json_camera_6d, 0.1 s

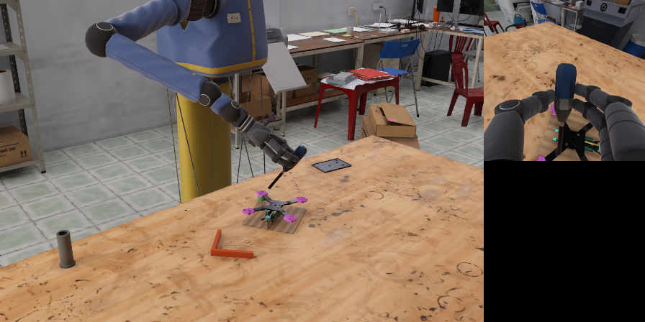R 171 -11 1807, 79 60 9, -17 36 -92, 28, tips 0 -26 176, 15 24 177, -15 24 178. Base. Camera 893, 0 -93 -38
{"arm": {"position": [0.171, -0.011, 1.807], "rotation": [0.587, -0.712, -0.387, -0.166, 0.362, -0.917], "gripper": 0.028, "thumb": [0.000, -0.026, 0.176], "index": [0.015, 0.024, 0.177], "middle": [-0.015, 0.024, 0.178]}, "base": [0.000, 0.000, 0.000]}

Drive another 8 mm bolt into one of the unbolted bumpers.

{"arm": {"position": [0.199, -0.019, 1.848], "rotation": [0.648, -0.678, -0.347, -0.113, 0.365, -0.924], "gripper": 0.013, "thumb": [0.000, -0.004, 0.168], "index": [0.015, 0.004, 0.170], "middle": [-0.015, 0.006, 0.172]}, "base": [0.000, 0.000, 0.000]}
